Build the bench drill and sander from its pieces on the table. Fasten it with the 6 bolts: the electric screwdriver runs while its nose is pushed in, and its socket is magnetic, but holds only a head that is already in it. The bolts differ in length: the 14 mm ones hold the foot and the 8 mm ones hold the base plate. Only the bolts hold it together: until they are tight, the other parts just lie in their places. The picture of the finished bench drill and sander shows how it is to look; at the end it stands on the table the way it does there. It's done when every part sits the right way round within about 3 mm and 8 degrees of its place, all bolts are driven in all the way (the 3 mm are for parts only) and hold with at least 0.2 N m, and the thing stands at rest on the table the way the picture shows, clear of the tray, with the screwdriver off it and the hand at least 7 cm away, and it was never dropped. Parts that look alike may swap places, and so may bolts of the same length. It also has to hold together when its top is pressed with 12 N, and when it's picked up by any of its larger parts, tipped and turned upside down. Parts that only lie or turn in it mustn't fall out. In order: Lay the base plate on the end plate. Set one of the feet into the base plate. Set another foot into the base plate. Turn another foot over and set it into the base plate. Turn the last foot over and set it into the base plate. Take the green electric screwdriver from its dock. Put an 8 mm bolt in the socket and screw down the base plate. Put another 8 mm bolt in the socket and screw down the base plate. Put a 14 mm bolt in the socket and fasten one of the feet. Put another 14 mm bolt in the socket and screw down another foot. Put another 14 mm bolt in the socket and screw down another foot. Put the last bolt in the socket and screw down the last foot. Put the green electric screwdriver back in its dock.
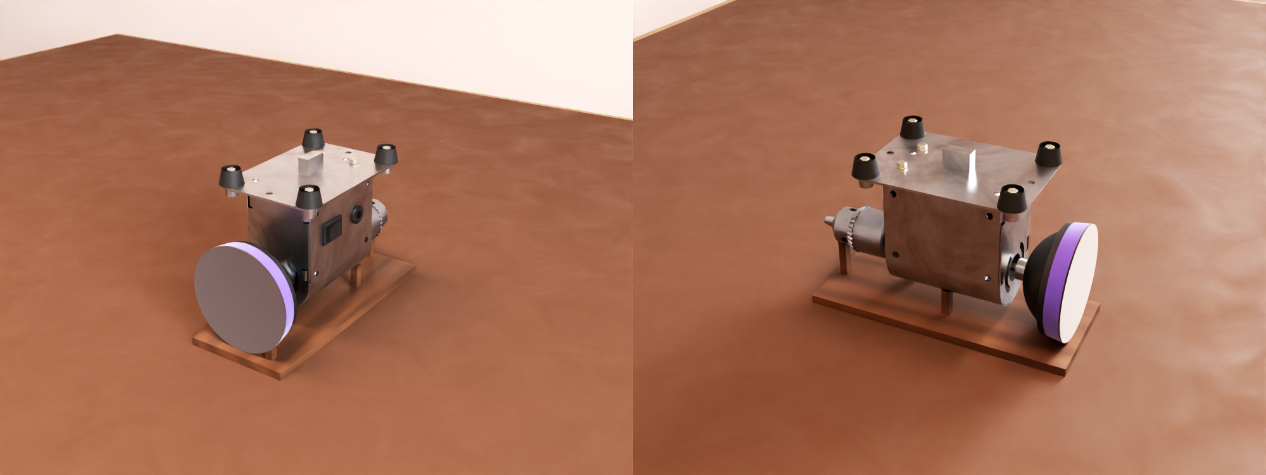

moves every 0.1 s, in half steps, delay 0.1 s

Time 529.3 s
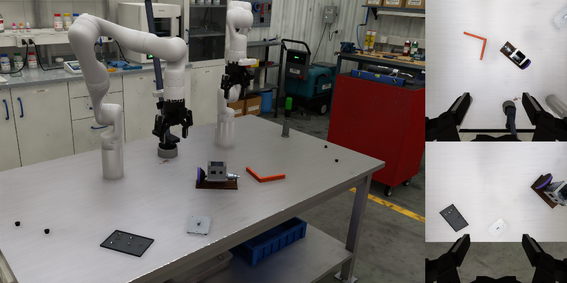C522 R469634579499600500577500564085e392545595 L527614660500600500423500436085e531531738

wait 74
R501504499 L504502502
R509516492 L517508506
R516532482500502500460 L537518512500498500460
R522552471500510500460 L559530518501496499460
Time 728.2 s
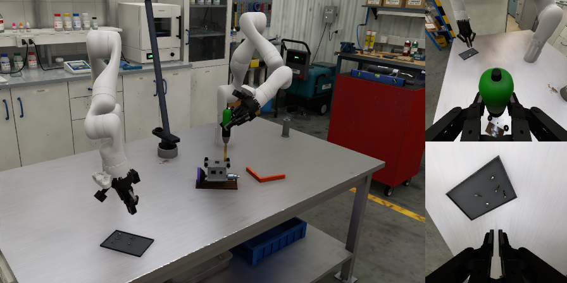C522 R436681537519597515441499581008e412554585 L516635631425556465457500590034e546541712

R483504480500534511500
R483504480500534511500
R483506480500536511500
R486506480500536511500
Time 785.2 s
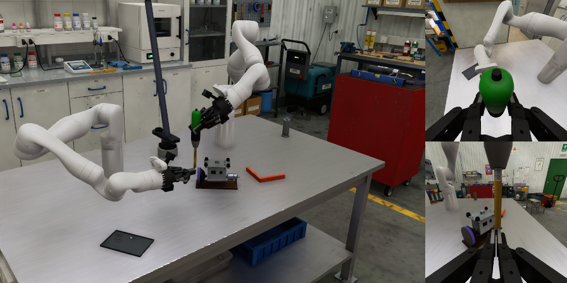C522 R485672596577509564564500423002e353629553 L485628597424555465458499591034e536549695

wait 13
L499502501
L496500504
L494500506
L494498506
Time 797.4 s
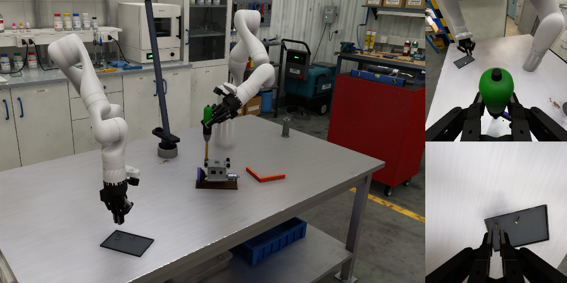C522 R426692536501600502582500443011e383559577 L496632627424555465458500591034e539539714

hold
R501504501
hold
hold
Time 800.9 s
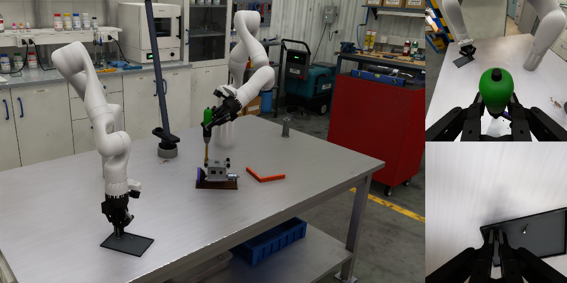C522 R426702536500600501583501444006e387564572 L496635627424555465458500591034e539539712

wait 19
R500496500 L500500500
R500492500 L501502499
R502486496 L500504497
R507482490 L499504499
R512484483 L500504500
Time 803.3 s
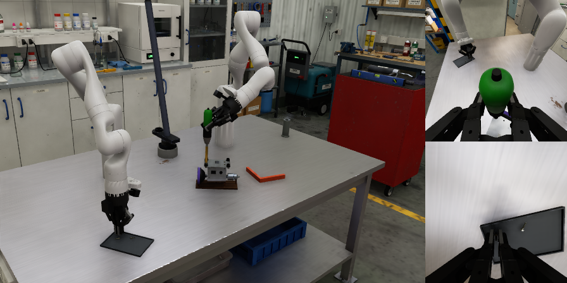C522 R426699535500600501583500444006e386563573 L496636626424555465458500591034e539540712

R517494478 L500504500
R520502478 L503502497
R522502476 L503500494
R520502478 L504500493
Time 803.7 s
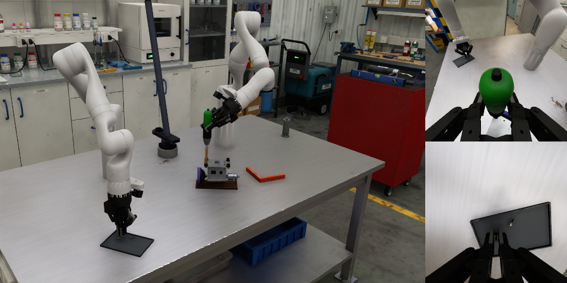C522 R430698531500600501583501444006e388565571 L496636626424555465458499591034e539540711

R515512483
R510518490
R504514496
R501508499
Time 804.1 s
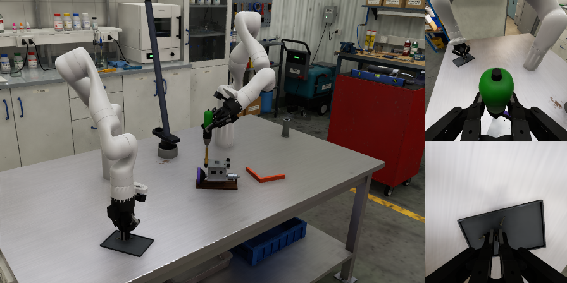C522 R432701528500600501583501444006e390568568 L497636626424555466458498591034e539541710

hold
R499502501500500500515
R500500500500500500505
R500500500
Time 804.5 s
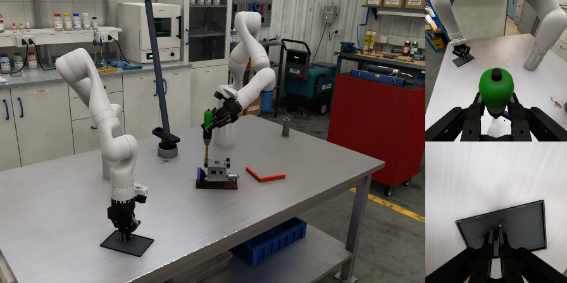C522 R432702528500600501583501444022e391568568 L497636626424555466458498591034e540541710

hold
hold
hold
hold
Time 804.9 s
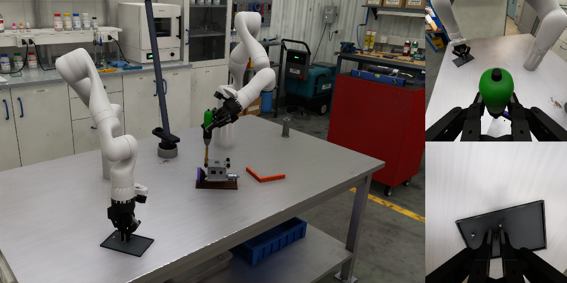C522 R432702528500600501583501444011e391568568 L497636626424555466458498591034e540541710

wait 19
R496500496 L500504503
R493498490500502500500 L498506507
R492500488500504500500 L498506507
R493502490500504500503 L498508504
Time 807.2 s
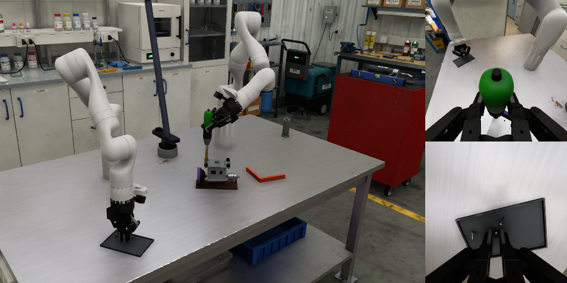C522 R431701527500600501582501443011e390569568 L496636626424555465457499590034e539540711

R495504491
R497504494500500500496 L499508501
R499504499500500500500
hold
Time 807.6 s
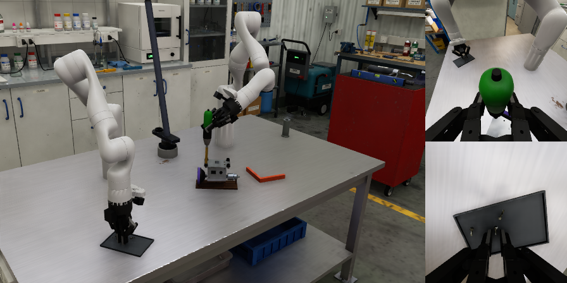C522 R431702525500600501581501442014e390570567 L496637626424555465457500591034e539540711

R499504501500500500492
hold
R500498500
L499506501
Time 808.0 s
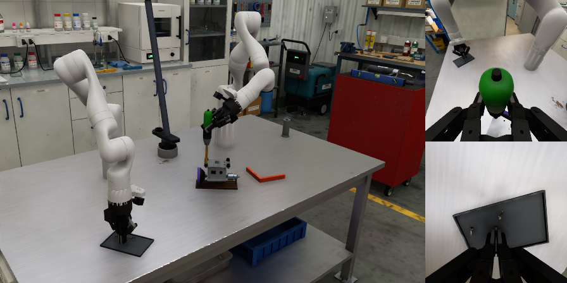C522 R431702525500600501581500442002e389569567 L496637626424555465458500591034e539540711

R500504500
hold
L500506503
hold
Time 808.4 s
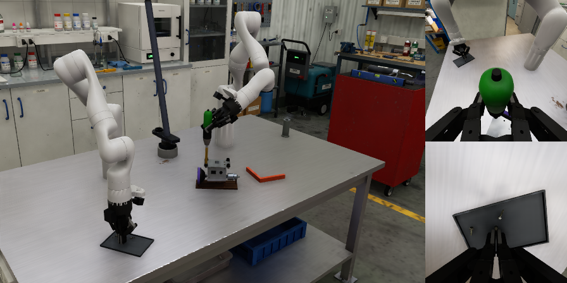C522 R431702525500600501581500442002e389570567 L496637626424555465457500591034e539540711

L499508501
hold
L497508500
hold
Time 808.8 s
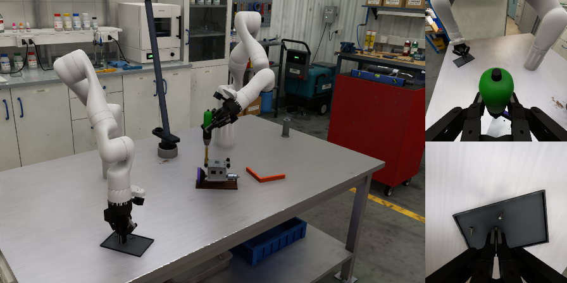C522 R431702525500600500581500442002e389569567 L496637626424555465457500591034e539540711

hold
hold
L500506500
hold
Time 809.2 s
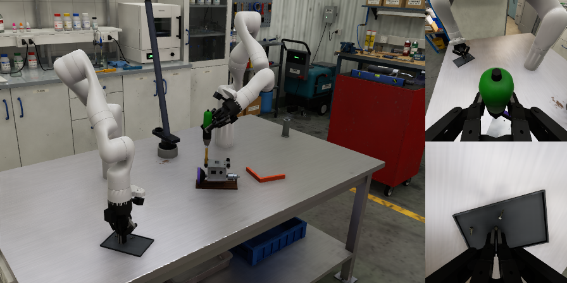C522 R431702525500600500581500442002e389569567 L496637626424555465457500591034e539540711

L500508500
L500508500
hold
hold
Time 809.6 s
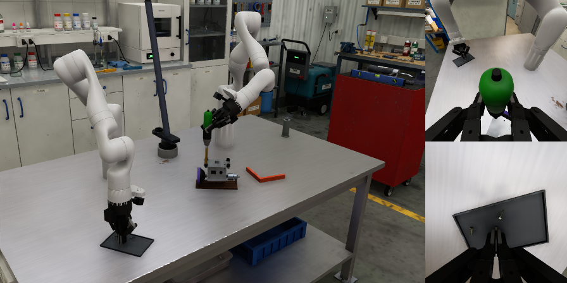C522 R431702525500600500581500442002e389569567 L496637626424555465458499591034e540541710

hold
L499508501
hold
L500508503
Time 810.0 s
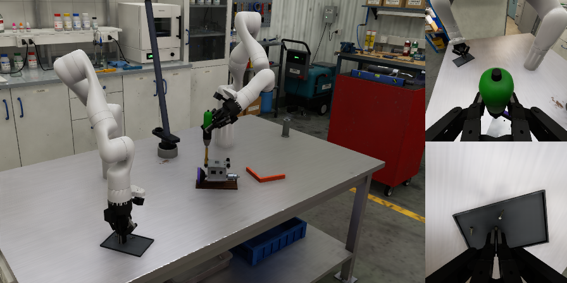C522 R431702525500600500581500442002e389569567 L496637626424555465457499591034e540541710

hold
L500508500
hold
L499508501
